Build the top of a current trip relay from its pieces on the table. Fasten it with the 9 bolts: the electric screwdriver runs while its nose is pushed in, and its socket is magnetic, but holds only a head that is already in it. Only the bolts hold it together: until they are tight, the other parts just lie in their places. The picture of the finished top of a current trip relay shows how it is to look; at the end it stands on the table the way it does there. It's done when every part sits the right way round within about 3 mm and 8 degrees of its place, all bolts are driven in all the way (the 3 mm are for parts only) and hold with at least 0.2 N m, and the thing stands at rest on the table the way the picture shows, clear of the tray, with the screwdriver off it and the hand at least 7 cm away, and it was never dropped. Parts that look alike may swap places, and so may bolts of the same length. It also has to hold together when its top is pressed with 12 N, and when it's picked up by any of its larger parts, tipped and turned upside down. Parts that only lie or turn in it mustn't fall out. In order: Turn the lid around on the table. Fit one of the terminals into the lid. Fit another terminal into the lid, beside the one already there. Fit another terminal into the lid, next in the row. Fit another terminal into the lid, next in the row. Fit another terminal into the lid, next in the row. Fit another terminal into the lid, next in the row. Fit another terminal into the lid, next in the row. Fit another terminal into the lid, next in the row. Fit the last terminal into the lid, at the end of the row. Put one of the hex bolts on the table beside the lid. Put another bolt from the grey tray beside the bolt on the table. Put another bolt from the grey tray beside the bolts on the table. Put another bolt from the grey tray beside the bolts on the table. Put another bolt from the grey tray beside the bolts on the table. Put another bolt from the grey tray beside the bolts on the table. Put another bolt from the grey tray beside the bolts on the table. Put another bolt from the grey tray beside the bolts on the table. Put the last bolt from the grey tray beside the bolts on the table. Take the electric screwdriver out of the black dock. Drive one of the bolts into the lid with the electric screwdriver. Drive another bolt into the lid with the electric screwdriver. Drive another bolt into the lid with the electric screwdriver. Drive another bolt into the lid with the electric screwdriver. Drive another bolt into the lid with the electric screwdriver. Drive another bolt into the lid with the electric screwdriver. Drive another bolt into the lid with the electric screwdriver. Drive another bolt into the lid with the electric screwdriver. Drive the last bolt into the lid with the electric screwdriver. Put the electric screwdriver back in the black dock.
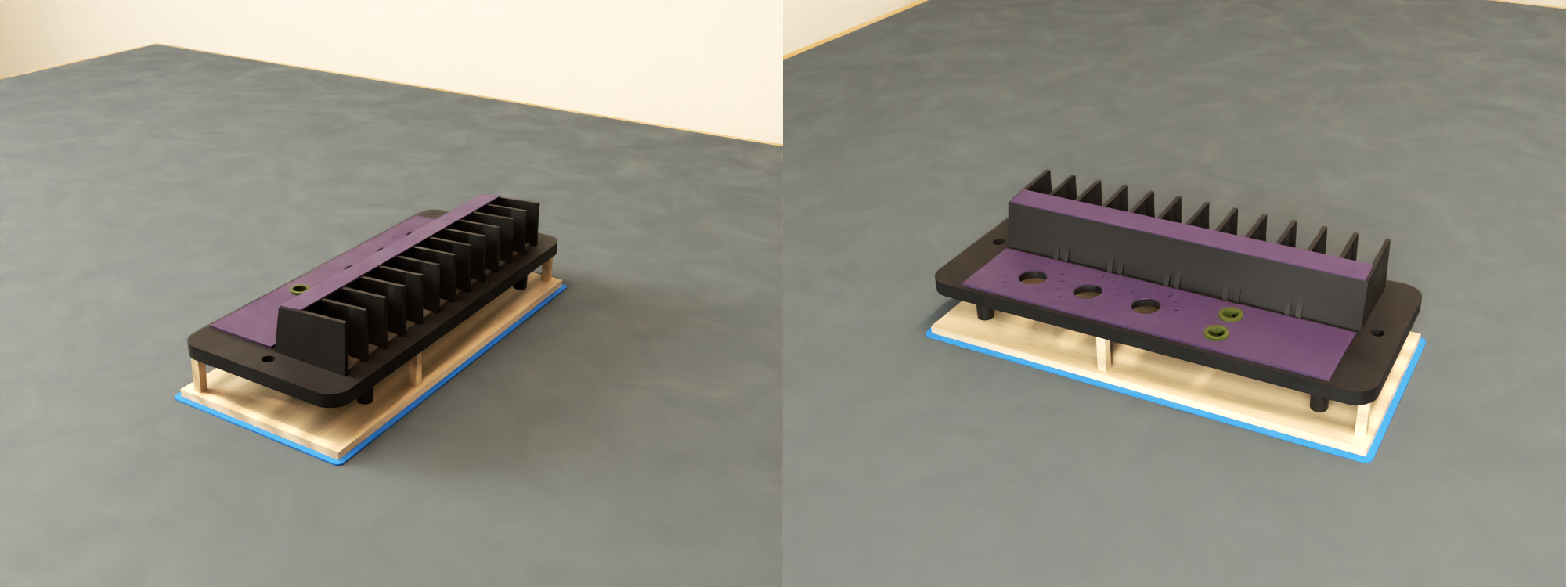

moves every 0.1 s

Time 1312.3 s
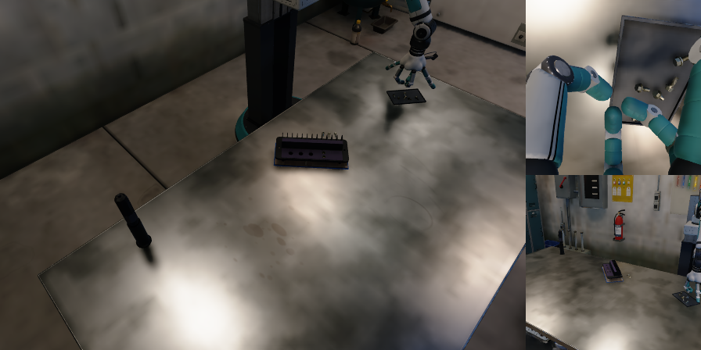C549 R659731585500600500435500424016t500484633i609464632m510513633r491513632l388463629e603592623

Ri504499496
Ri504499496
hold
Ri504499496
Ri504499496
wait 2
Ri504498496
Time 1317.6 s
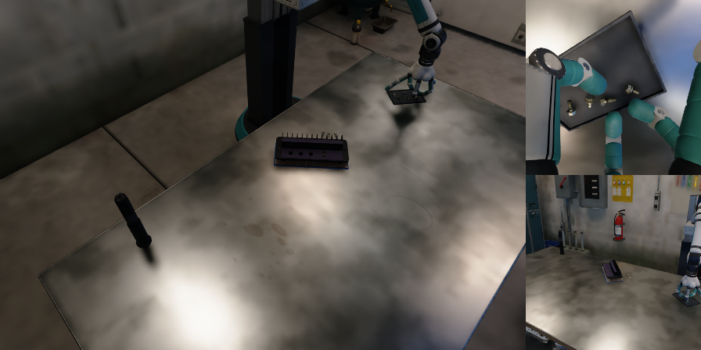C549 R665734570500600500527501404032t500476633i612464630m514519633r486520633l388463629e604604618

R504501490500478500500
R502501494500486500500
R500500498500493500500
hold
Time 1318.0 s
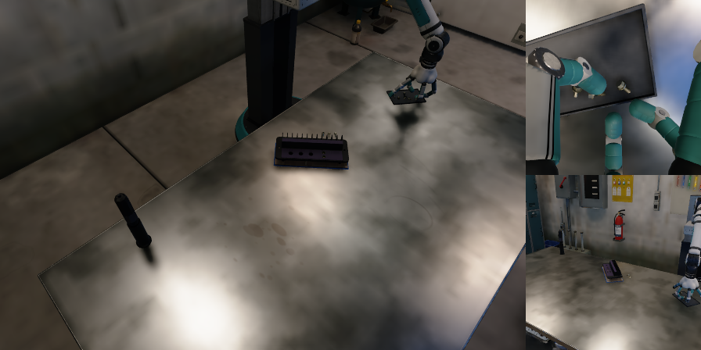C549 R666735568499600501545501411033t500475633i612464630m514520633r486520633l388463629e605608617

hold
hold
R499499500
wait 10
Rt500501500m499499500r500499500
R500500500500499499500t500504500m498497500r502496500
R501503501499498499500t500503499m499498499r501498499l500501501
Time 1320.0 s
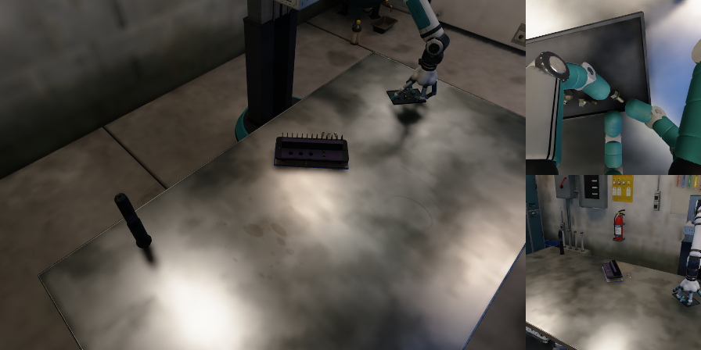C549 R669739568499600500551500414023t500481631i606465635m512516631r488516631l392465633e606612617

R500508500500499499500i494502505m499498499r501498499l506502505
R499506500t500501500i494502504r501499500l506502505
R498504501i496501503m499498500r501499500l506502505
Ri498501502m499499500
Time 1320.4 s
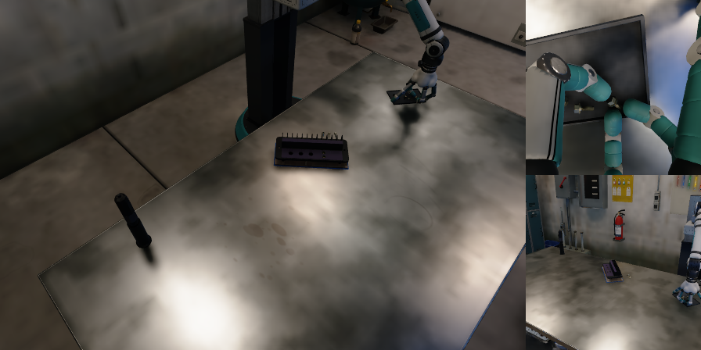C549 R669741568499600500551500414019t500482631i603466637m511514631r489515631l391464633e606614617

R498504500t500501500i496501503r501499500
Rt500501500i498500501m499499500
Rt500502500i498501501r501499500l506502505
Ri498501501m499499500
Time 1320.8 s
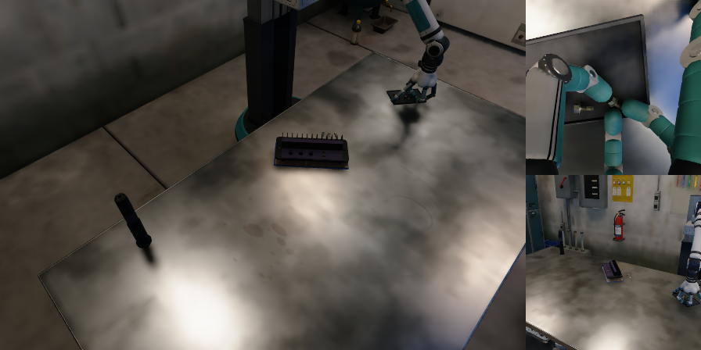C549 R669741568499600500551501414017t500484631i602466638m510513631r490514631l391464632e606614617

Rm499499500r501499500
Rt500501500m499499500r501499500
hold
Rt500501500m499499500r501499500
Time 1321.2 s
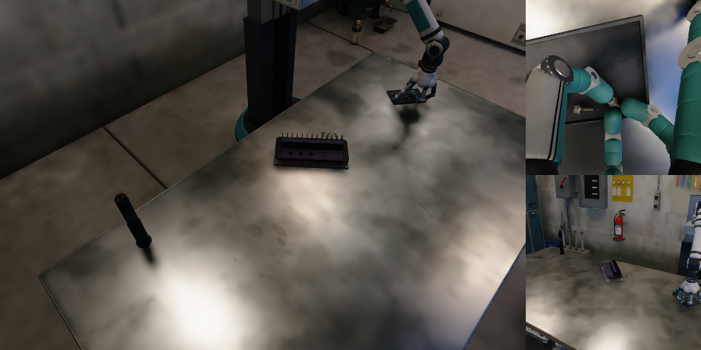C549 R669741568499600500552501414015t500485631i602467638m509512631r490513631l391464632e606614617

Rr501499499
Rt500501499m498499499
Rm498499499r502499499
Rt500501500
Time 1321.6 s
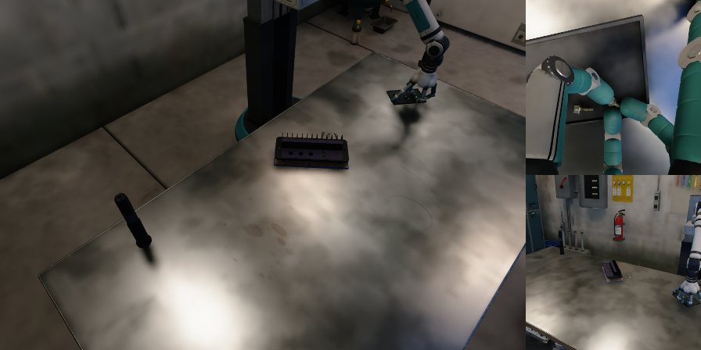C549 R669741568499600500552501414013t500486630i602467638m509512631r490512631l391464632e606614617

hold
hold
Rt500501500r502499500
hold
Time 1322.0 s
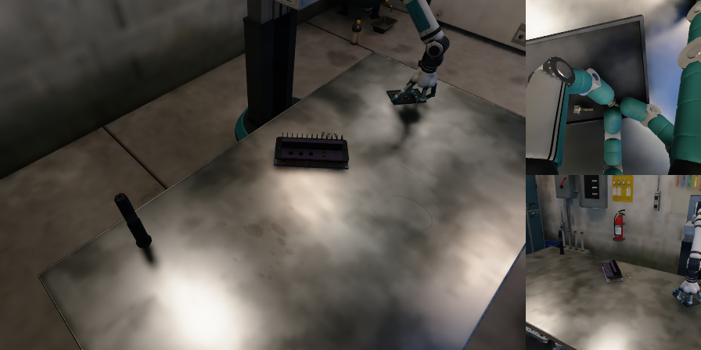C549 R669741568499600500552501414013t500487630i602467638m509511631r490512631l391464632e606614617

Rm498499499r502498499
hold
R497503501
R497502501t500501500
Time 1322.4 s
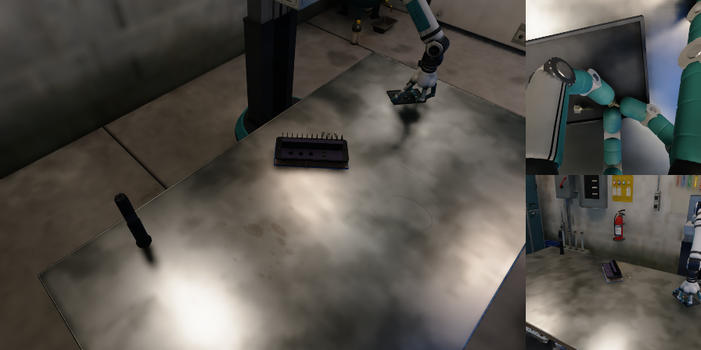C549 R669741569499600500552501414012t500487630i602467639m509511631r490511631l391464633e606614617

R498501501i499500501
Rr503499499
Rm498499500
R498502500l506502505
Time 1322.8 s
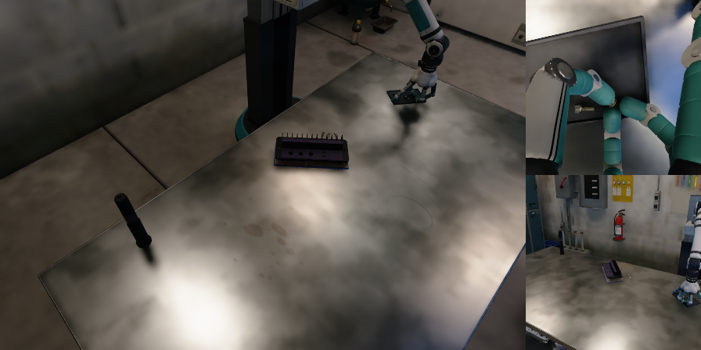C549 R669740569499600500552500414011t500488630i603467638m509510631r491511632l391465633e606613617

R498501500
R498500500t500501500m497499499r503498499
R498497500l507502506
R498495500500500499500
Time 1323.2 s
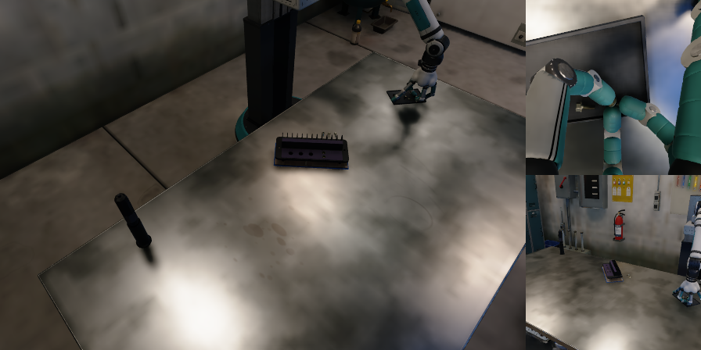C549 R669740569499600500552500414010t500488631i602467639m509510632r491511632l394466636e606613617

R498492500m497498499r503498498
R499490500t500501500
R499491500
Rt500502499
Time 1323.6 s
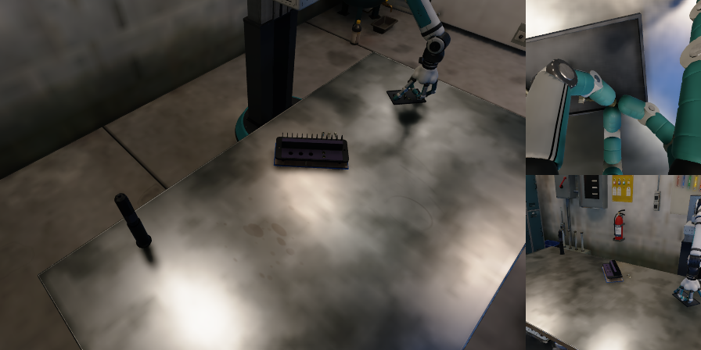C549 R669737569500600500552500414009t500489631i601467639m509509632r491511632l400467640e606610617

Rr504497497
R499499500m497500499l499500499
hold
Rt500501500m496500499
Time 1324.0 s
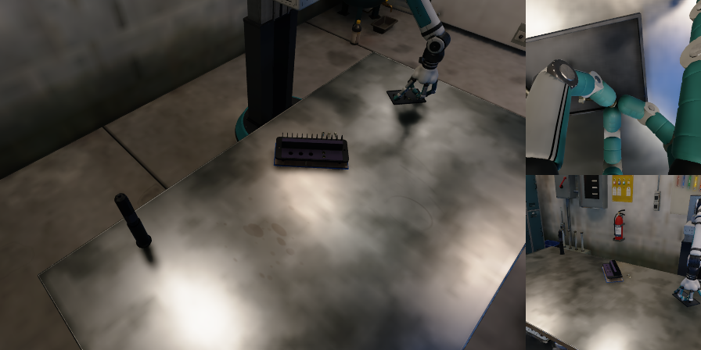C549 R669737569500600500552500414008t500490630i601467639m509508632r491510632l403468642e606610617

R496499499
R491499497500501500500
R483498493500503500500
R472497487500504500500
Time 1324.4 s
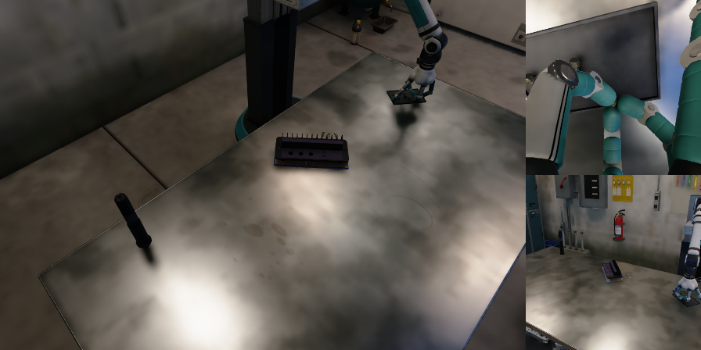C549 R665737567500600500550500413008t500490631i601467639m509508632r491510632l404469642e604608616

R461497482500506500500m495500498
R454497479501507500500
R451496479501507500500
R450495479500507500500r505497497
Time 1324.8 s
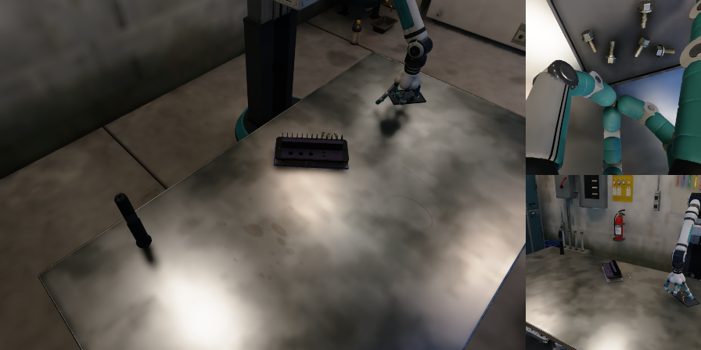C549 R645735557500600501540501409008t500490631i601467639m509508632r491510632l404469642e596601610

R450496479500507500500
R451499480500508501500
R451501480501508501500
R450499480501507500500t500501499m495501499
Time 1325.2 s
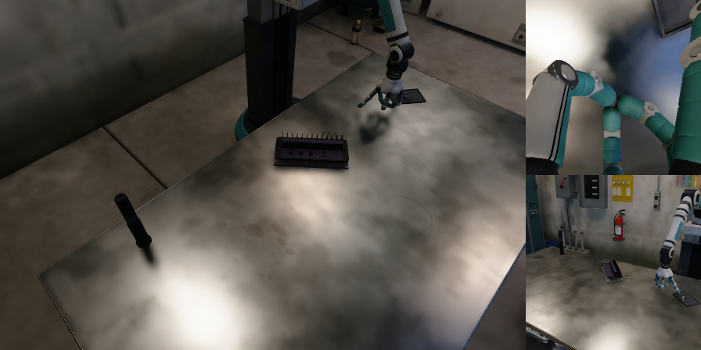C549 R625735548500600502530502405008t500490631i601467639m509508632r491510633l404469642e586596603

R448498479500507500500
R448498478500507501500
R449498478500508501500
R450498478500508500500
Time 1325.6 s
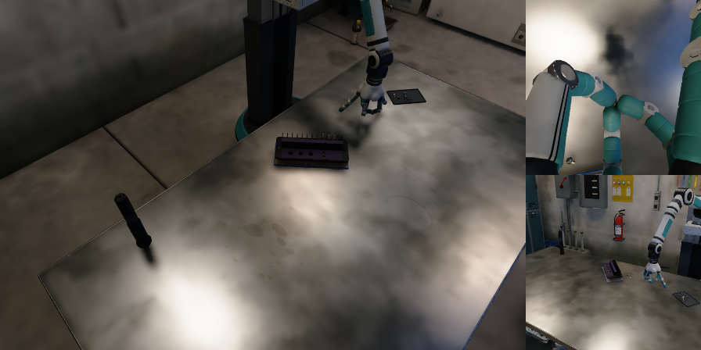C549 R603735538500600502519502402008t500490631i601467639m508508632r491510633l404469642e575594597

R451498478500507500500t500501500
R450498478500507501500
R450498479500507501500r506497496
R451498480500507500500m494501498
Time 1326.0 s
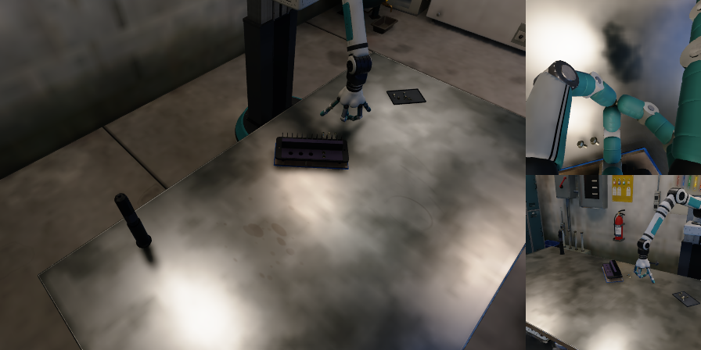C549 R585734529500600502510502401008t500490631i601467639m508508632r491510633l404469642e563595592

R452498480501508500500
R451498480501508501500
R451500480500507501500
R456501481500506500500
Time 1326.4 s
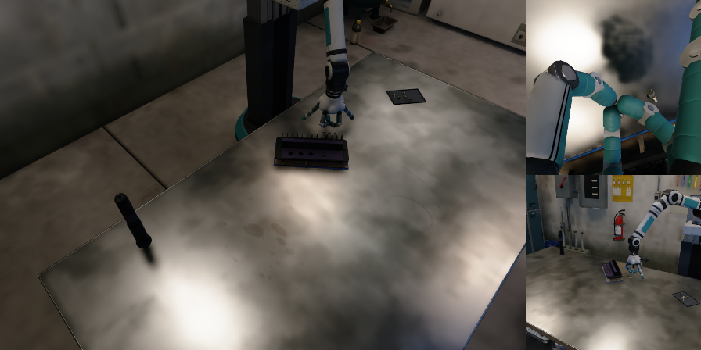C549 R562734519500600504498504400007t500490631i601467639m508508632r491510633l404469642e552598588

R464504482500505500500
R476508486500504501500
R486510490
R494508494499501500500
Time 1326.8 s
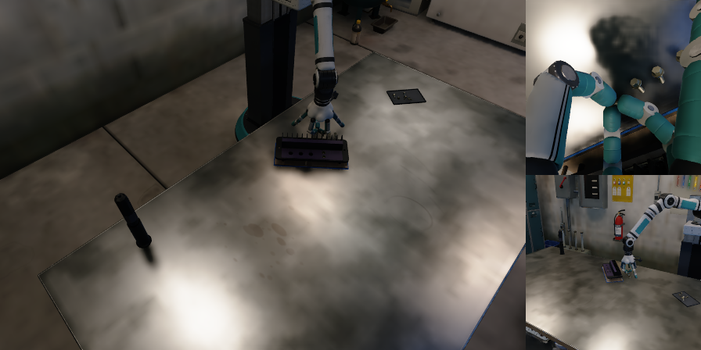C549 R553738513500600504493504400007t500490631i601467639m508508632r491510633l404469642e545605585

R497506498
hold
hold
hold
hold
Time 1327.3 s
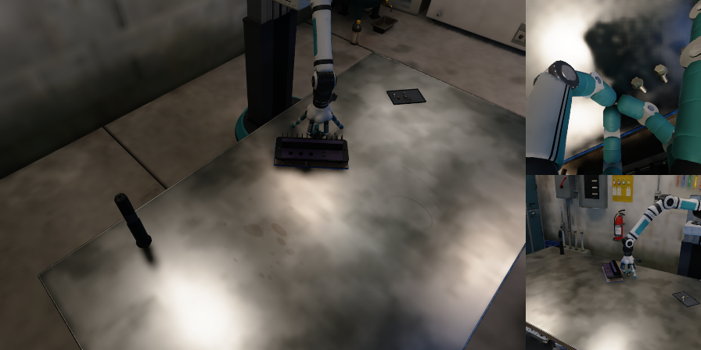C549 R552739512500600503493503400007t500490631i601467639m508508632r491510633l404469642e545606584

Rt500499500m495501498r506498496
R501500501i501500499m495501499r506498497l495498496
R502502501i502500499m497500499r503498498l494498495
R501503501i503499498m498500499l493497495
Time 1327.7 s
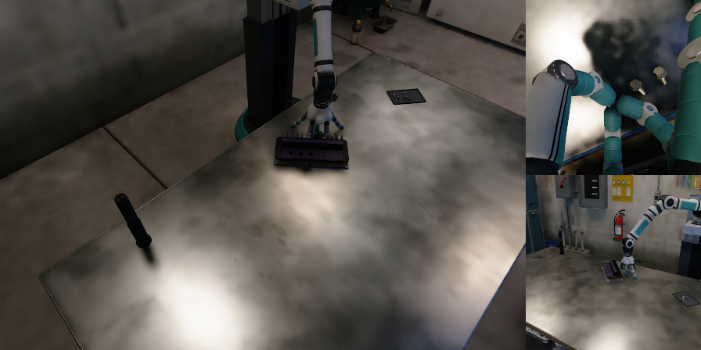C549 R553740512500600503493503400007t500489631i600468640m508508632r491511633l402468641e545607584

R500503501i505498496r502498498l492497494
R500502501500500500500
R500502501i503499497l495498496
R500502502i501500499m498501500r502499499l495499496
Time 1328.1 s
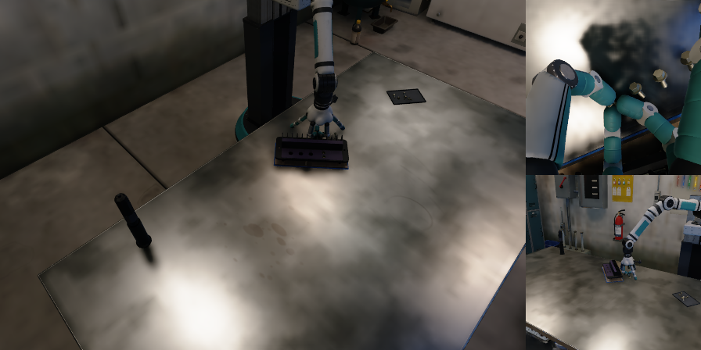C549 R553741512500600504493504400007t500489631i604466636m508507631r491510632l398466638e545608584

hold
Rt500498501i502499498m500503501r501501500l495499496
Rt500494502i504499497m502506501r499503500
Rt500493502i507498494m503507501r498504500l491497493
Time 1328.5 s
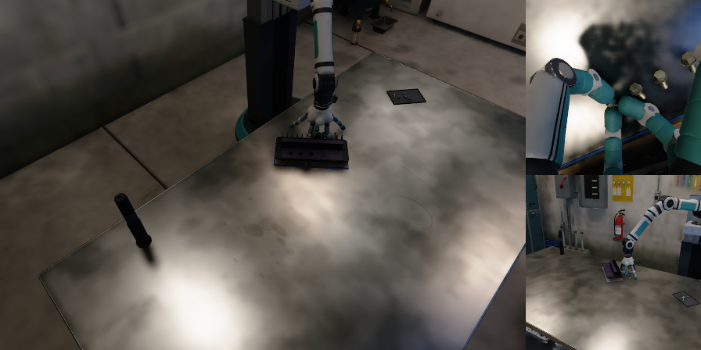C549 R553741512500600504493504400010t500487632i606466635m508509632r491512633l396466637e545608584

Rt500494501i507498494m503506501r498504500l492497493
Rr498503500l492497493
hold
hold
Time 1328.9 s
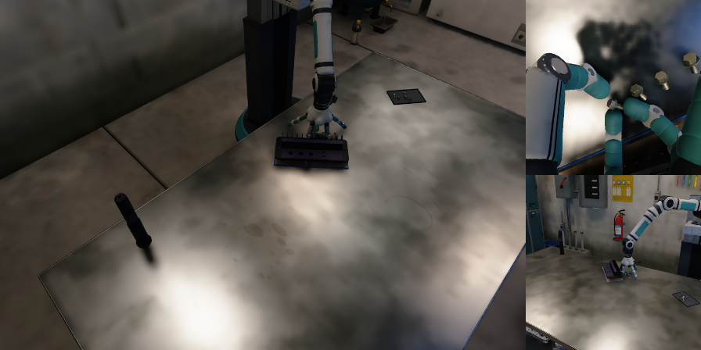C549 R553742513500600504493504400020t500481633i612464629m511514632r489515632l388463630e545608584

Rl499500499
Rm501502500
hold
hold
Rm500500501
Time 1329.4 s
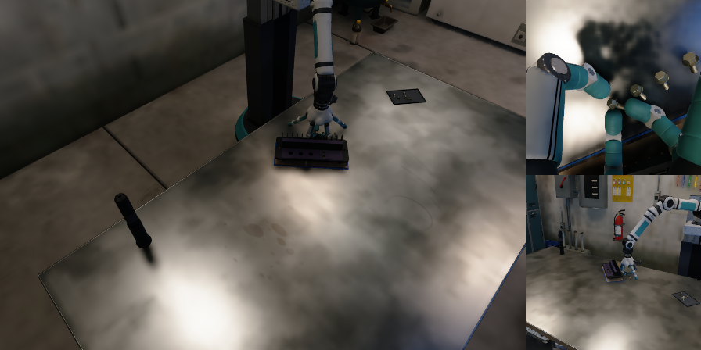C549 R553742512500600504493504400021t500481633i613464629m511515632r489515632l389464631e545608584

Rm499499500
hold
hold
hold
hold
hold
hold
hold
Rr500499500
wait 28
R500498501
R500497501
R500493502
R500489502
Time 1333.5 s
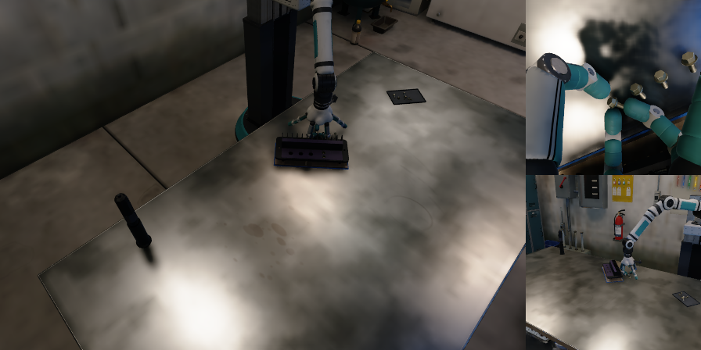C549 R553741513500600504493504400021t500481633i613464629m511515632r489515632l389464631e545607584

R504485504
R509483507
R518483512500501500500
R526486518t500498500m501501500r499502500
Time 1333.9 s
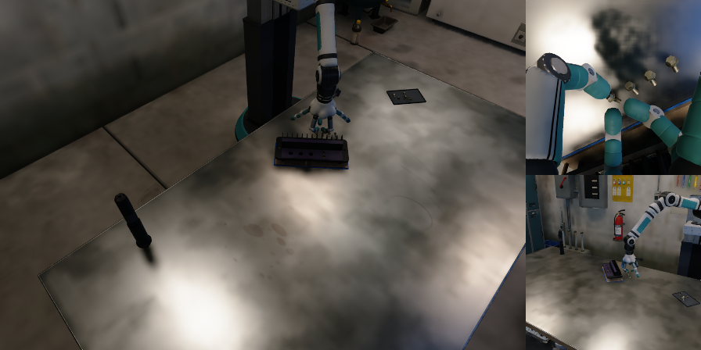C549 R557734515500600503492503400021t500481633i613464629m511515632r489515632l389464631e547601586

R537492524500502500500
R543496527
R544500527499501500500
R543501527499501500500
